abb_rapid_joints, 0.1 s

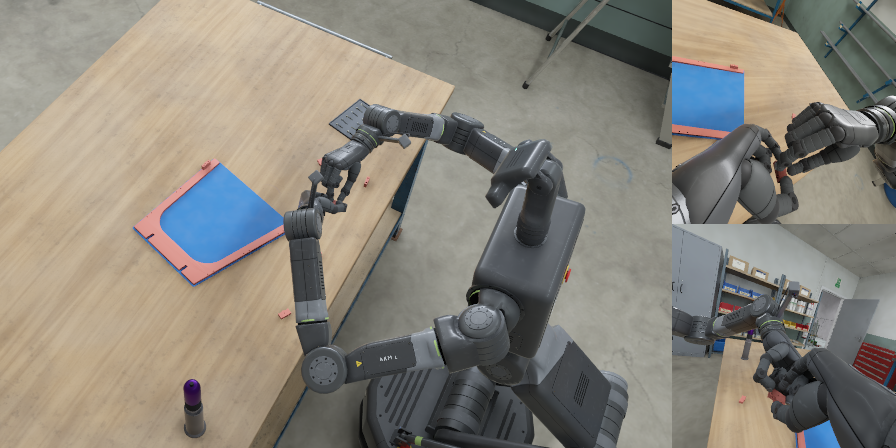R joints 69 36 -46 105 99 -52 -2, 490 2 215, -12 63 -77, 49 71 50, 8, tips 15 31 124, 16 63 125, 6 44 75, -10 40 66, -21 39 59. L joints 74 34 -48 100 95 -72 68, 485 4 204, -50 -73 -46, -85 33 41, 13, tips 17 -28 106, 17 -67 108, 6 -45 62, -10 -43 56, -22 -42 51. Torso joints 182. Base. Camera 157 1080 1631, 17 -57 -80, -89 -43 12
T_ROB_R: MoveAbsJ [69.1,36.3,-45.9,104.9,99.3,-51.9,-2.0], vmax, fine, tool0;
T_ROB_R: g_MoveTo 7.9;
T_ROB_R: Set_thumb [14.9,30.5,124.1];
T_ROB_R: Set_index [15.6,63.2,125.3];
T_ROB_R: Set_middle [6.5,43.6,74.7];
T_ROB_R: Set_ring [-9.9,40.0,66.0];
T_ROB_R: Set_little [-21.1,39.1,59.4];
T_ROB_L: MoveAbsJ [73.9,34.1,-47.8,100.3,94.9,-71.7,68.0], vmax, fine, tool0;
T_ROB_L: g_MoveTo 13.3;
T_ROB_L: Set_thumb [16.8,-27.6,106.0];
T_ROB_L: Set_index [17.3,-67.0,107.7];
T_ROB_L: Set_middle [6.1,-44.8,62.5];
T_ROB_L: Set_ring [-10.0,-43.3,55.5];
T_ROB_L: Set_little [-21.8,-42.0,50.6];
Set_torso [182.1];
Set_base [0.0,0.0,0.0];

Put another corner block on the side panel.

T_ROB_R: g_MoveTo 2.5;
T_ROB_R: Set_thumb [14.9,34.5,124.1];
T_ROB_R: Set_index [15.6,59.1,125.3];
T_ROB_R: Set_middle [6.4,44.0,74.5];
T_ROB_R: Set_ring [-10.0,40.1,65.8];
T_ROB_R: Set_little [-20.7,39.0,59.9];
T_ROB_L: g_MoveTo 0.0;
T_ROB_L: Set_thumb [17.2,-33.6,103.5];
T_ROB_L: Set_index [17.7,-61.5,105.5];
T_ROB_L: Set_middle [6.1,-44.8,62.4];
T_ROB_L: Set_ring [-10.2,-43.6,55.3];
T_ROB_L: Set_little [-21.3,-41.7,50.8];
Set_base [0.0,-0.2,0.0];
